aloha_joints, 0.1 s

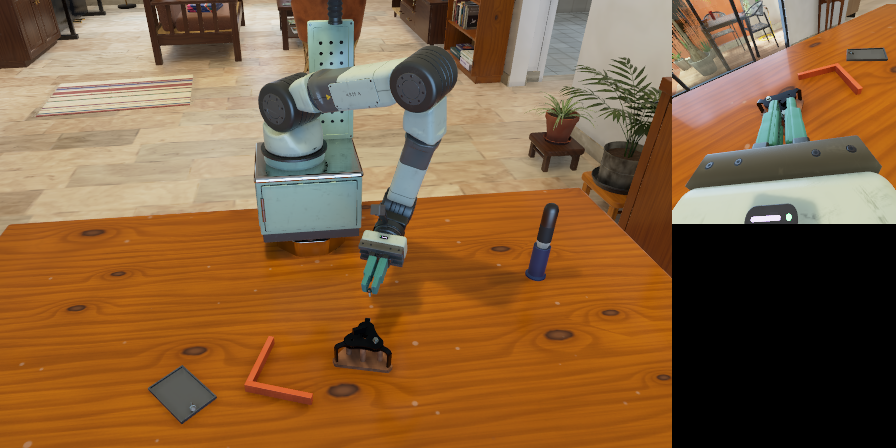R joints -44 65 8 133 72 -84 -165, 364 106 117, 86 -42 -31, -44 -90 -1, 11. Camera 1198 -44 817, -83 8 -55, 10 99 -1
[-0.771, 1.129, 0.142, 2.316, 1.254, -1.471, -2.876, 0.11]

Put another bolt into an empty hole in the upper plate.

[-0.800, 1.170, 0.149, 2.269, 1.291, -1.484, -2.906, 0.00]
